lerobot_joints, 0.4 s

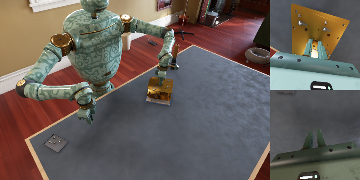R joints 70 61 -60 108 120 -121 46, 467 -332 152, -1 0 -100, -61 79 1, 14. L joints 88 41 -85 101 115 -107 128, 500 195 127, -1 0 -100, 57 -82 -1, 18. Torso joints 282. Base. Camera 1026 -527 866, -54 50 -68, 68 74 0
{"right_j1.pos": 70.3, "right_j2.pos": 61.2, "right_j3.pos": -59.9, "right_j4.pos": 107.8, "right_j5.pos": 119.6, "right_j6.pos": -120.9, "right_j7.pos": 46.1, "right_grip.pos": 13, "left_j1.pos": 87.7, "left_j2.pos": 41.5, "left_j3.pos": -85.5, "left_j4.pos": 100.9, "left_j5.pos": 114.6, "left_j6.pos": -107.4, "left_j7.pos": 127.9, "left_grip.pos": 16, "t1.pos": 281.7, "forward.pos": 0.0, "left.pos": 0.0, "turn_left.pos": 0.0}

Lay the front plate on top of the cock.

{"right_j1.pos": 70.2, "right_j2.pos": 61.3, "right_j3.pos": -59.8, "right_j4.pos": 107.9, "right_j5.pos": 119.6, "right_j6.pos": -120.8, "right_j7.pos": 46.1, "right_grip.pos": 13, "left_j1.pos": 87.0, "left_j2.pos": 41.5, "left_j3.pos": -85.3, "left_j4.pos": 100.8, "left_j5.pos": 113.5, "left_j6.pos": -106.5, "left_j7.pos": 127.7, "left_grip.pos": 0, "t1.pos": 281.9, "forward.pos": 0.0, "left.pos": 0.0, "turn_left.pos": 0.0}
